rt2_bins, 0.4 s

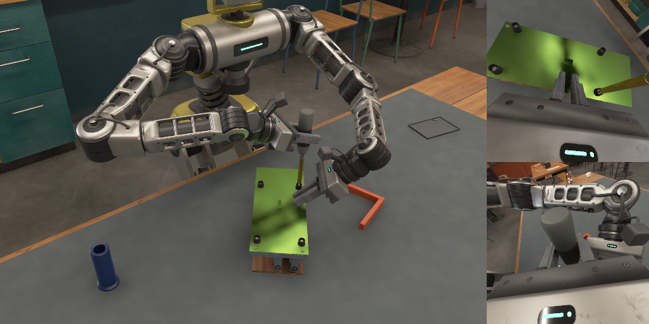R 398 -44 230, 24 91 -34, 97 -26 0, 33. L 443 -109 94, -47 -58 -67, -77 64 -1, 12. Base. Camera 998 -710 785, -64 50 -59, 61 79 1

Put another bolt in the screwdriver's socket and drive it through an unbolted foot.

0 128 128 124 128 128 128 202 128 128 128 128 128 128 227 128 128 128
